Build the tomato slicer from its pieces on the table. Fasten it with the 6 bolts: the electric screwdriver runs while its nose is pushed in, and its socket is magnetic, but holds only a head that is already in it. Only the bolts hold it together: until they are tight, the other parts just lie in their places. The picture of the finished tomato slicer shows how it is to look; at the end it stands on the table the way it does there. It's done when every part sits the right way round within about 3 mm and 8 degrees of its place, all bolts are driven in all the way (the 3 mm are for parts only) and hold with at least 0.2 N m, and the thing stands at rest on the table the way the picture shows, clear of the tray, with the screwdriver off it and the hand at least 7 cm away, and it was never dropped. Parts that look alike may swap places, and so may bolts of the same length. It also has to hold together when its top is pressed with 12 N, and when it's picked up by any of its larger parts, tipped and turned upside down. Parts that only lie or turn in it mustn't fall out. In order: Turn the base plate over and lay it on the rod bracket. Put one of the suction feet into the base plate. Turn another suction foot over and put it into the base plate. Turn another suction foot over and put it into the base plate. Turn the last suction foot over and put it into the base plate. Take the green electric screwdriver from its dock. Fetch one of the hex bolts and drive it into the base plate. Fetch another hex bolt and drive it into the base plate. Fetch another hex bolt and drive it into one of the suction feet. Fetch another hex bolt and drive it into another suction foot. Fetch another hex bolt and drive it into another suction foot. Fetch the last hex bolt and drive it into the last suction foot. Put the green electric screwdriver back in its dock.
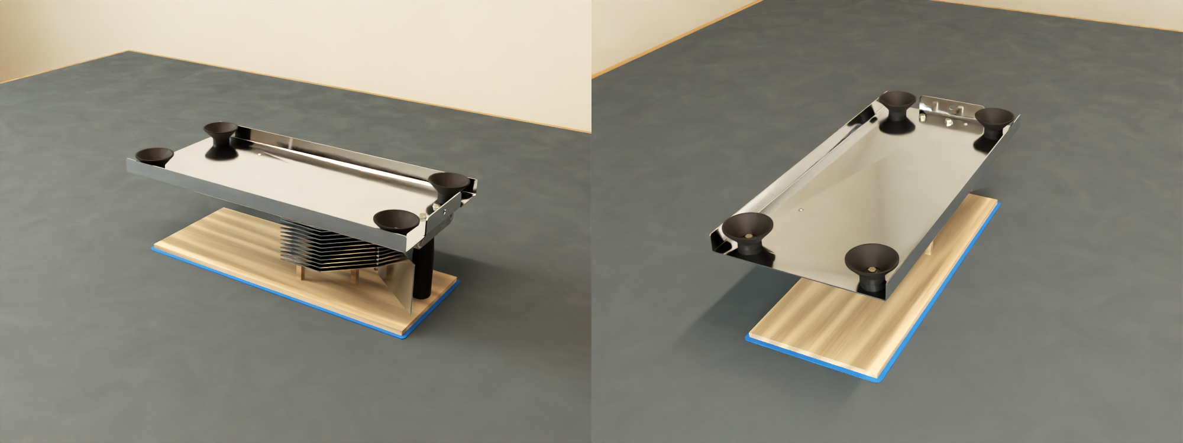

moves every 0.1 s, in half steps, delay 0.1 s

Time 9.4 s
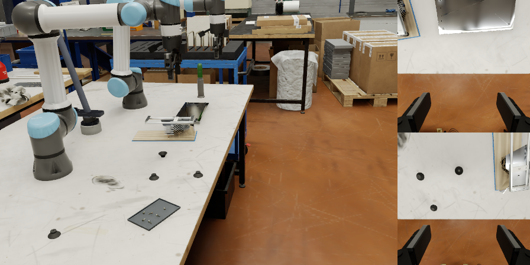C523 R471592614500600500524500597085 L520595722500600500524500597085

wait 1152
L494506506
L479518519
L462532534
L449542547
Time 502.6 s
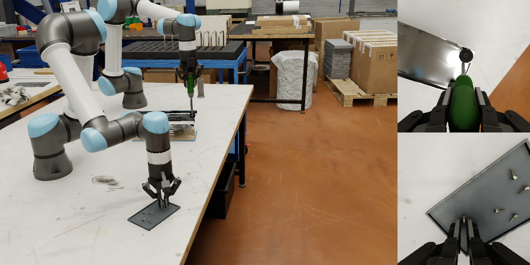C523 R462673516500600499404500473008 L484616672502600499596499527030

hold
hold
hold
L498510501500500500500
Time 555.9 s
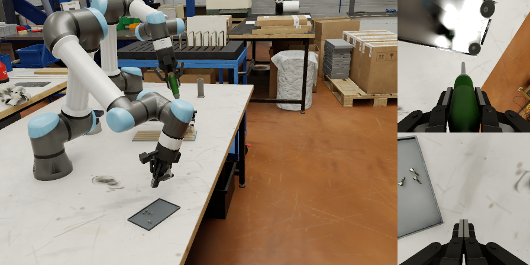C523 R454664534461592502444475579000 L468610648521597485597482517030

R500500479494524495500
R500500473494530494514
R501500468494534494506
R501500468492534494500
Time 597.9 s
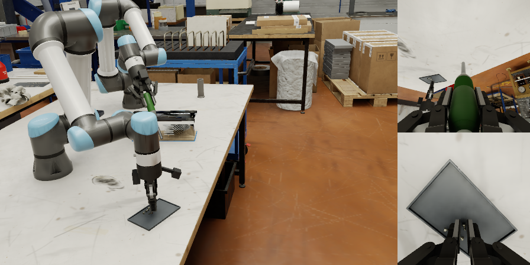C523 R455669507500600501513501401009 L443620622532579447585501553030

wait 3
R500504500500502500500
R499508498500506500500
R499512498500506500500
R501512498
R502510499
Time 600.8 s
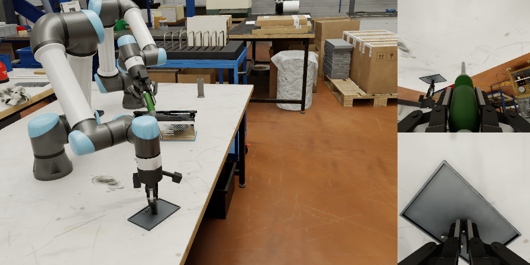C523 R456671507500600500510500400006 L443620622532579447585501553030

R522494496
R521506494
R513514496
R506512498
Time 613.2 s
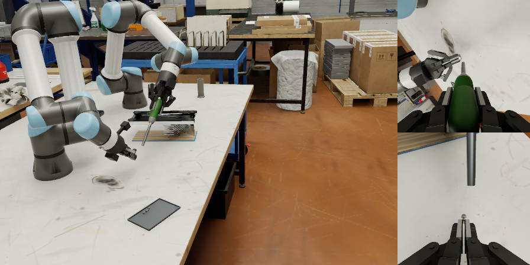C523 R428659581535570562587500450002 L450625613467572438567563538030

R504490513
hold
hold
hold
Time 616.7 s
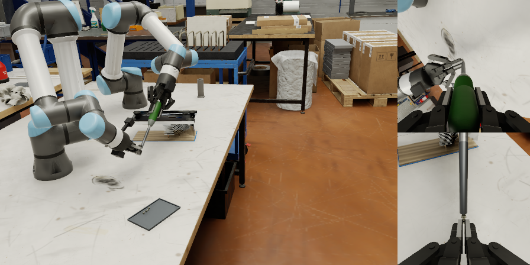C523 R433656583536566566588500452002 L449627612467571438567564538030

R501496504
R501498504 L500498500501500502500
R501500504
R503500503
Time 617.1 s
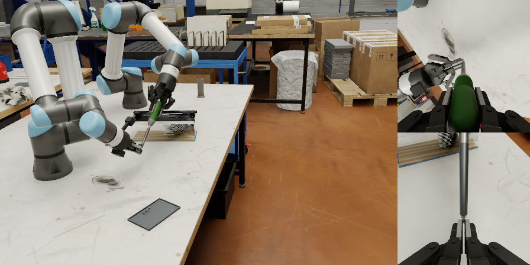C523 R434656584536566566588500452002 L450626612467571438567564538030

R503500503
R503502503
R502502501498500501500
R500498500489500505500
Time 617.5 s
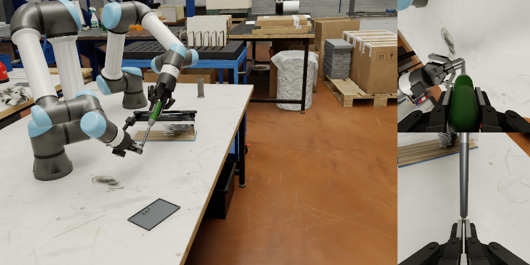C523 R434656584536567566588500452002 L450626612467572439567564539030

R500496500480502510500 L498500499
R502494499477502513500
R502494499477500513500
R500492500478500511500
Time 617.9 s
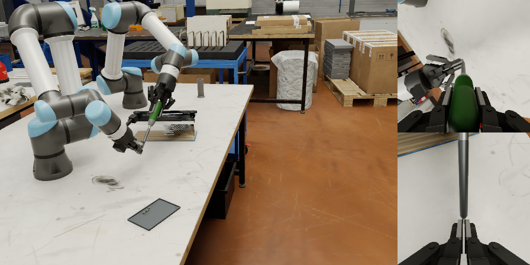C523 R434655584529579554588501452002 L450626612467572438567564539030

R500494500483500507500 L498500499494510494500
R501496502491500505500 L499500498480540468500
L499502498469566447500
L499500498464574438500
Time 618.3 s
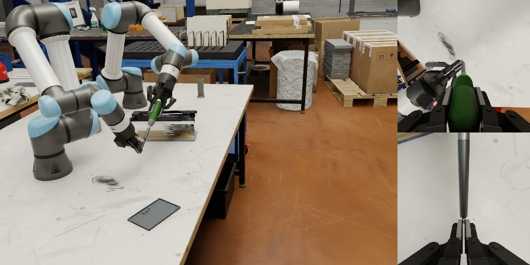C523 R434654584525585547588500452002 L450626612467571438582554518030

L498500501461574434500
L498500501461576434500
R501500502 L500500500468566443500
L499500498482538468500
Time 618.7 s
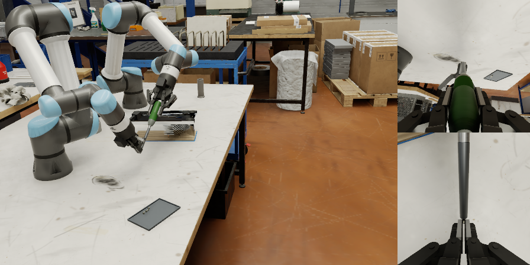C523 R434654584526585547588500452002 L449627612466570438589501454030

hold
hold
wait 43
R501500502500500500514
R501500502500500500504
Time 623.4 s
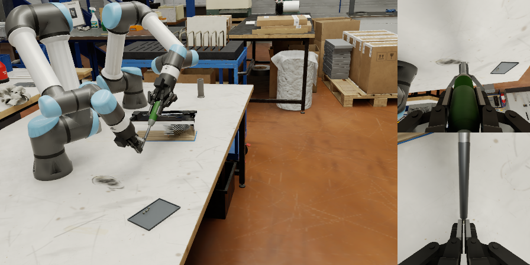C523 R434655584525585547588500452002 L449627612466571438586496449030

R500500500
R499502496
R494502487499498498500 L502490508500498500500
R486502469499494496500 L507474523502496499500
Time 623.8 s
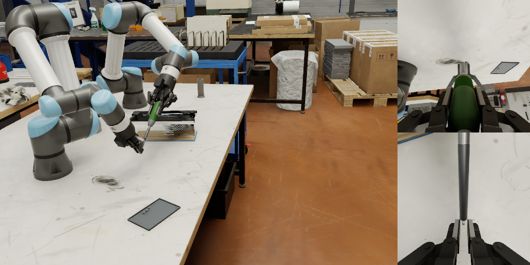C523 R434655584525585547588500452010 L449627612466570438586496449030

R485502458496488495500 L501464537508492500500
R494502460491478492500 L483466547516484499500
R503502468486470490500 L467470550524478497500
R506504473483468486500 L459472550527476498500
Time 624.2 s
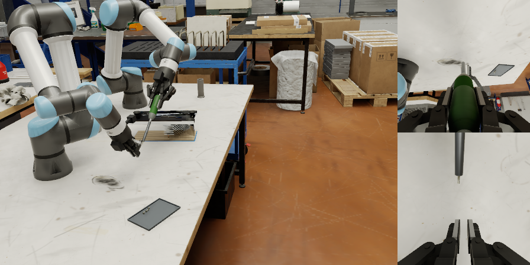C523 R432655576524585546593493463010 L448620620472575440590499457030

R505506475485468486500 L456474549527476498500
R504504474486468488500 L456476549529474498500
R506504473486468488500 L456476549529474498500
R505504475486468488500 L458476546527476498500
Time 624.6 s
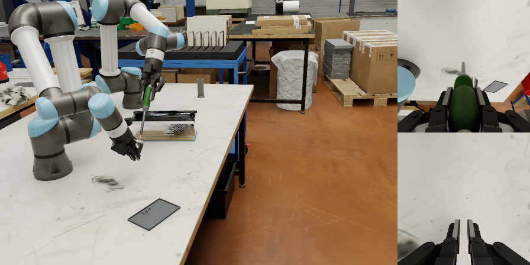C523 R433656570522588542597481489010 L438615631484587453597505476030

R505504475486466488500 L458476548527476498500
R506502473486466488500 L461476550529474498500
R504502474486466490500 L459476550528474496500
R505504475488466489500 L459474550527474498500
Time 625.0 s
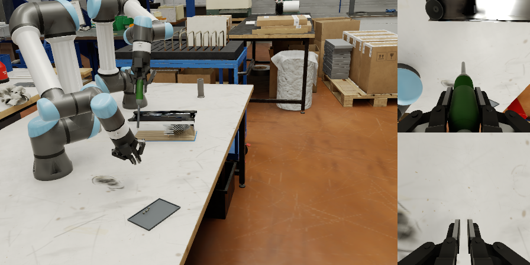C523 R434657564520590539595472516010 L430610641493595468600506496030

R507504475488466489500 L459472550527474498500
R504504474486466490500 L459476550529476498500
R503504474486466490500 L458478548527476498500
R504504474488466489500 L463486545525476499500
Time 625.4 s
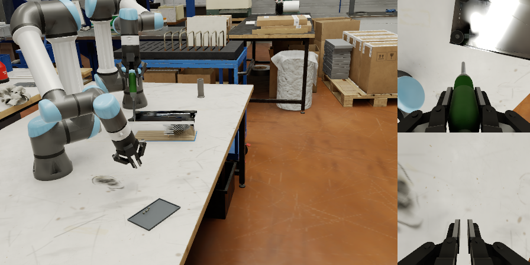C523 R435658558518592535584467543010 L421605652499599486599503515030

R506504473489468491500 L471496536520482498500
R507504475489466491500 L482516522515490500500
R507502475489466491500 L490524509506494500500
R507502475489466491500 L497516503
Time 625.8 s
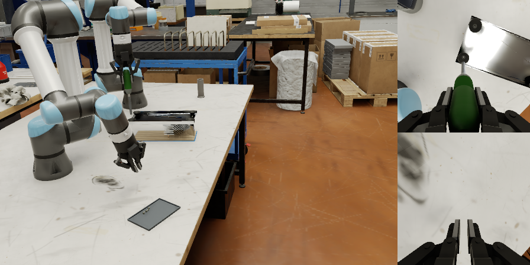C523 R437659553516593532568466565010 L415606659501600499596500527030

R507502475487466491500
R504502474487466491500
R504502474489464493500
R504504474489464493500
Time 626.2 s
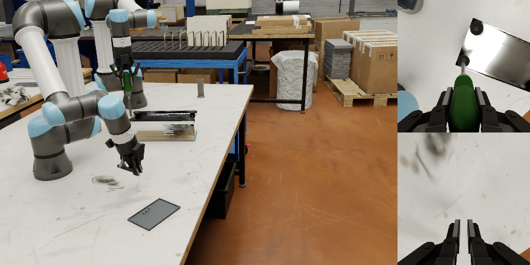C523 R438659547514595528546469583010 L415607659501600499596499527030

R504506474489466493500
R504506474489464493500
R504504474489464493500
R506502473489464493500
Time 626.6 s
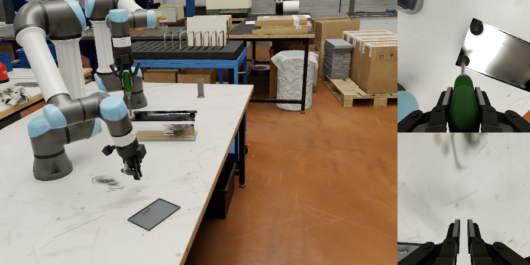C523 R439660541512596524519474595010 L415607659501600499596499527030

R507502475490466495500
R505504475491466497500
R506502473490464495500
R506504473490462495500
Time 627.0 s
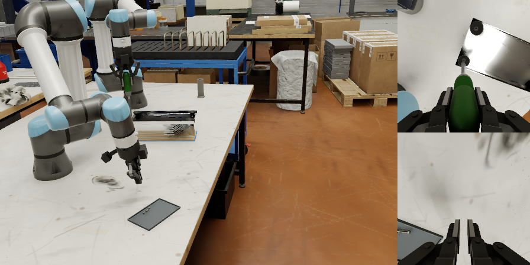C523 R440661535510597520492480598010 L415607659501600499596499527030

R507504475491464497500
R507504475491464497500 L500500500502500499500
R506502473493464496500
R504504472493464496500
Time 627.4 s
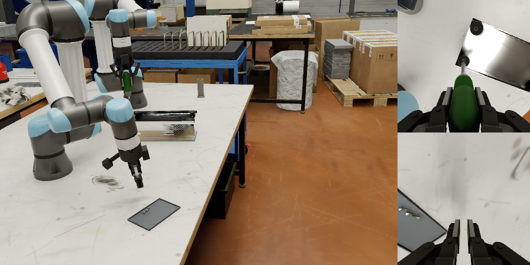C523 R442661530508598516465487593010 L415607659501600500596499527030

R504504472491464497500
R504504474491464497500
R505504475493464498500
R504504474493464498500
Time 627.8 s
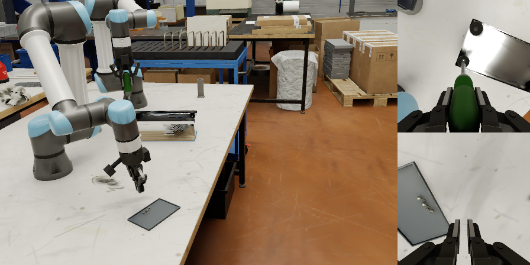C523 R443662524506599513443493582010 L415608659501600500596499527030

R504504474491462499500
R506504473491462499500
R506504473491464499500
R504504474494464500500
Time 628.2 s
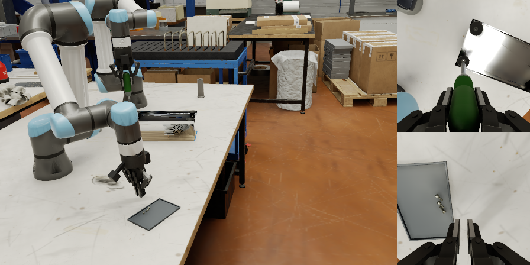C523 R444663519504599509422498563010 L415607659501600500596499527030

R504502474494462500500
R504502474494464500500
R506502473492464500500
R506504473492464500500
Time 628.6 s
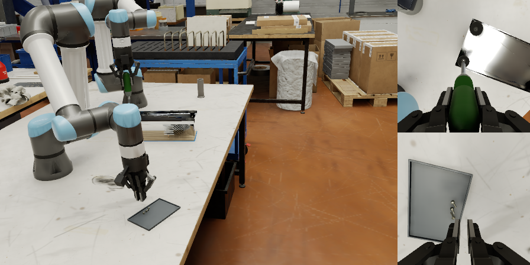C523 R445664512502600505407500536010 L415608659501600500596499527030

R505504475494464502500
R505506475494466502500
R505512482496472501500
R503526491496482501500
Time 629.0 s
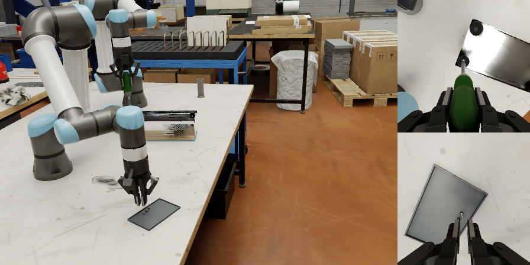C523 R446665506501600501400500510010 L415608659501600500596499527030

R503530495498492501500
R500520500
R500504500
R500500500
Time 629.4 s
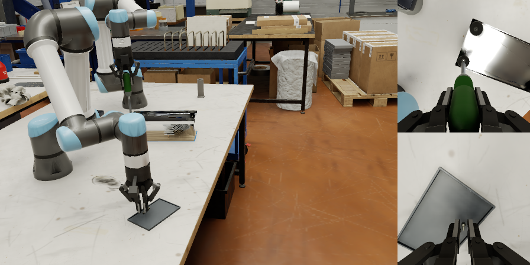C523 R447670506500600500400500504010 L415608659501600500596499527030

L500498500
hold
hold
hold
hold
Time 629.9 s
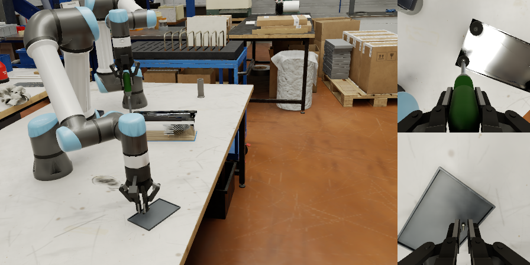C523 R447670506500600500400500504010 L415607659501600500596499527030

hold
hold
hold
hold
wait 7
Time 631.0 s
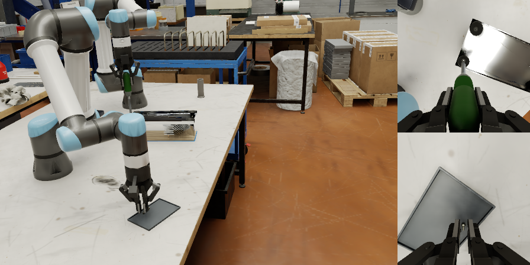C523 R447670506500600500400500504010 L415607659501600500596499527030

hold
hold
hold
hold
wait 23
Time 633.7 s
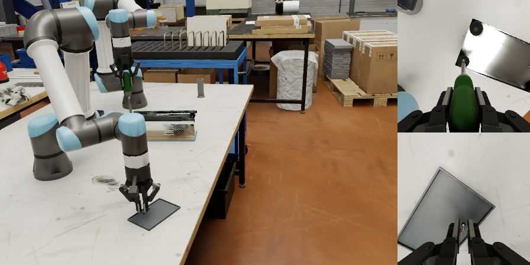C523 R447670506500600500400500504010 L415607659501600500596499527030

hold
hold
hold
hold
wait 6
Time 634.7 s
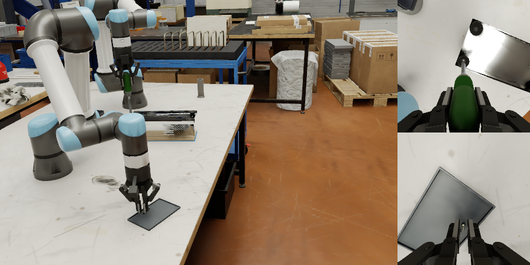C523 R447670506500600500400500504010 L415607659501600500596499527030

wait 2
L500502500
L501506502
L501510502
L500510500
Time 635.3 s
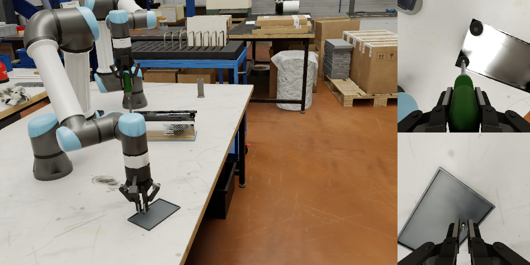C523 R447670506500600500400500504010 L415609659501600500596499527030

L500510500
L500508500
L500506500
L500504500
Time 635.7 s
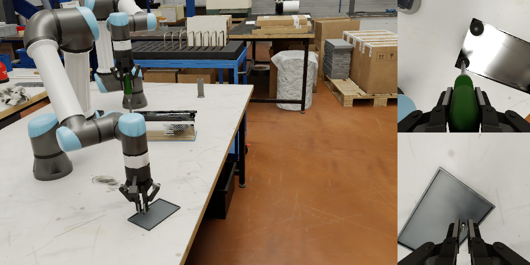C523 R447670506500600500400500504010 L415611659501600500596499527030

L500502500
L500502500
L500502500
hold
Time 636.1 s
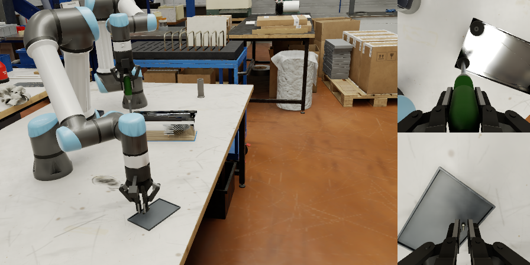C523 R447670506500600500400500504010 L415612659501600500596499527030

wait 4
L499500498
L499502498
L499504498
L500504500
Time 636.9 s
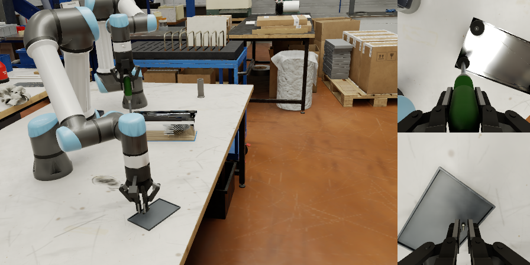C523 R447670506500600500400500504010 L415612659501600500596499527030

L500504500
L500502500
L500502500
hold
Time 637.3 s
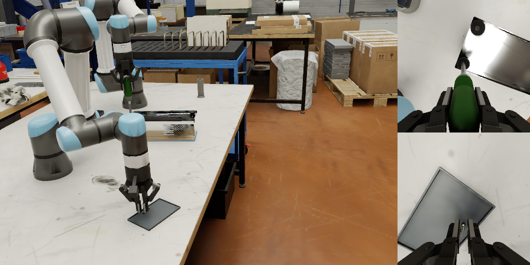C523 R447670506500600500400500504010 L415613659501600500596499527030

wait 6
L502502501
hold
L502500501
hold
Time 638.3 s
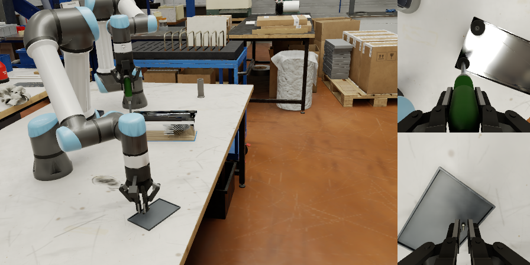C523 R447670506500600500400500504010 L415613659501600499596500527030

hold
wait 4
L498502501
L496502501
L496502499
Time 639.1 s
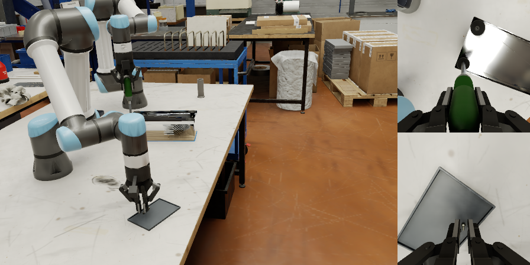C523 R447670506500600500400500504010 L415613659501600499596499527030

hold
L497500497
hold
L499500498
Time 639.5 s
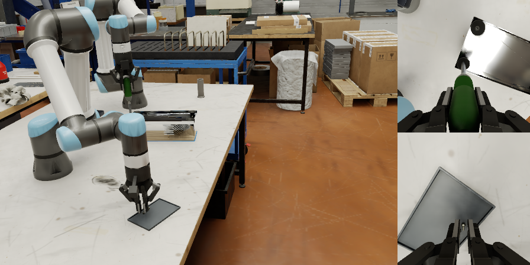C523 R447670506500600500400500504010 L415613659502600500596498527030

L503500497
hold
L504500499
L503500503
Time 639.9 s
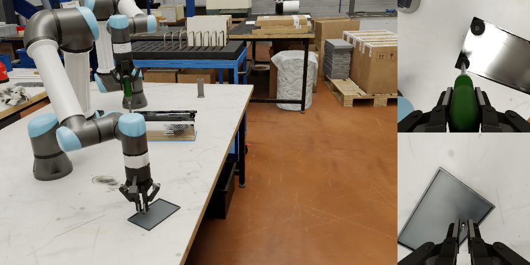C523 R447670506500600500400500504010 L415613658501600501596499527030

L501500504
L499500504
L499500502
L497500503
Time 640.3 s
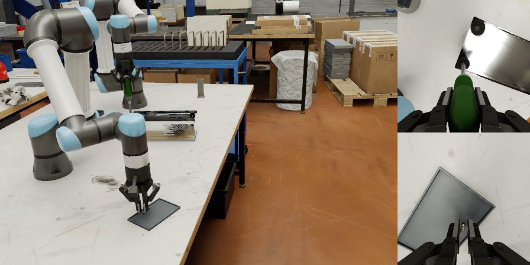C523 R447670506500600500400500504010 L415613659501600499596499527030

hold
hold
hold
hold
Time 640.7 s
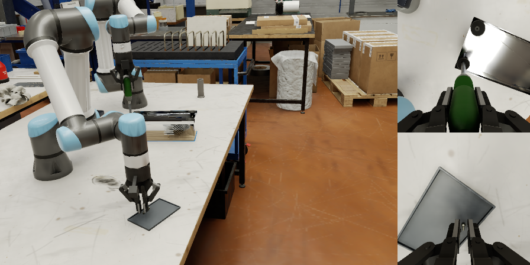C523 R447670506500600500400500504010 L415613659501600499596499527030

hold
hold
L501502502
L501504502
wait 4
L499504498
L499502496
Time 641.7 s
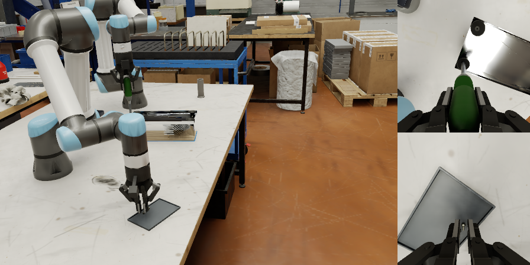C523 R447670506500600500400500504010 L415613659501600499596499527030

L498502494
hold
L501502496
L503502497
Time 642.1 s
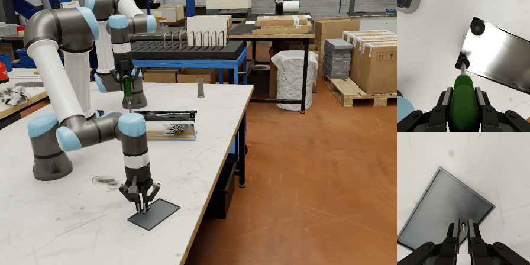C523 R447670506500600500400500504010 L415613659502600501596498527030

L504502499
L504502501
L502502501
L501502502
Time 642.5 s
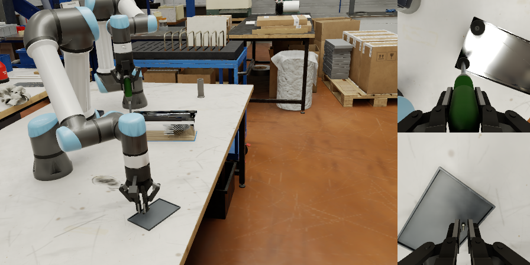C523 R447670506500600500400500504010 L416613659500600500596500527030

L501502502
L499502502
L499502502
L497502503
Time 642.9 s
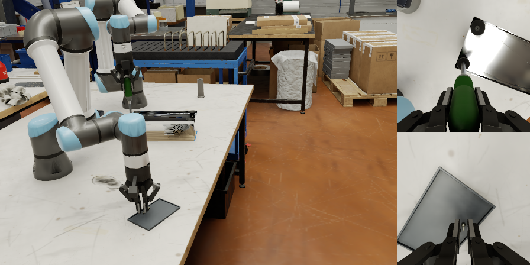C523 R447670506500600500400500504010 L415613659501600499596499527030

hold
L496502501
L496502499
L495502497
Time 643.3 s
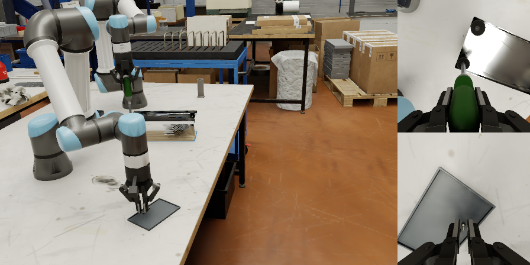C523 R447670506500600500400500504010 L415613659502600499596498527030

L497502497
hold
hold
hold
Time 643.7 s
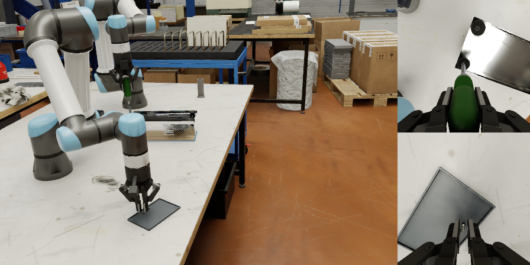C523 R447670506500600500400500504010 L414613659502600500596498527030

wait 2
L504502499
L506502498
L506502500499500502500
hold
